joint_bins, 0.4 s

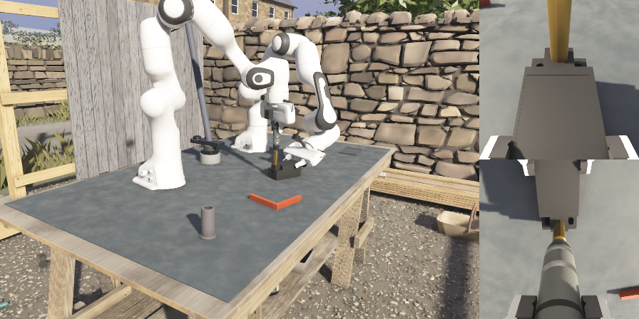R joints 20 -7 24 145 5 41 -22, 385 -46 217, 1 2 -100, 89 -46 0, 30. L joints 16 32 8 130 77 62 21, 423 33 58, -39 -81 -44, -90 43 0, 61. Camera 1057 -1378 490, -52 81 -27, 84 54 2

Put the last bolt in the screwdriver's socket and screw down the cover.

128 128 128 128 128 128 128 0 128 128 128 128 128 128 128 162
